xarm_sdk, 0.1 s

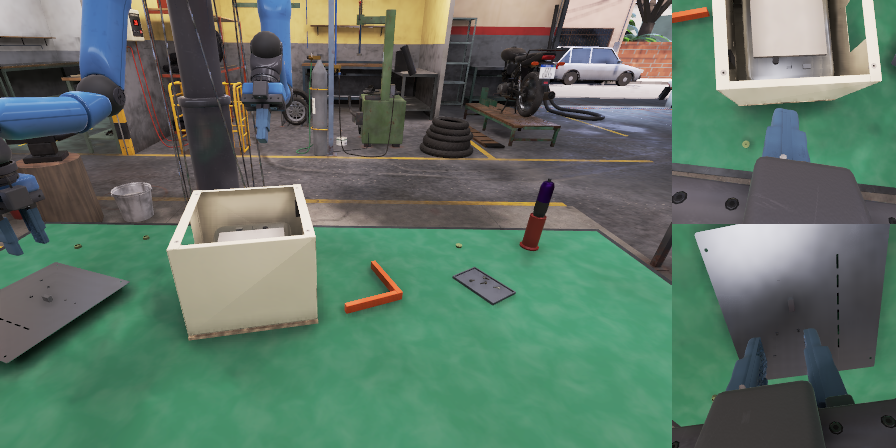R 474 -489 153, 3 3 -100, 63 -78 0, 36. L 480 -6 301, 48 -31 -82, -55 -83 -1, 0. Base. Camera 1262 -284 492, -75 47 -46, 52 85 1
right.set_servo_cartesian([474.0, -488.7, 153.3, -179.8, -2.3, 38.8])
right.set_gripper_position(323)
left.set_servo_cartesian([480.3, -6.0, 300.8, -179.3, -34.5, -34.1])
left.set_gripper_position(0)
base.move(0.0, 0.0, 0.0)

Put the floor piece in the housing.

right.set_servo_cartesian([474.2, -491.3, 133.3, -179.7, -2.3, 38.5])
right.set_gripper_position(269)
left.set_gripper_position(9)
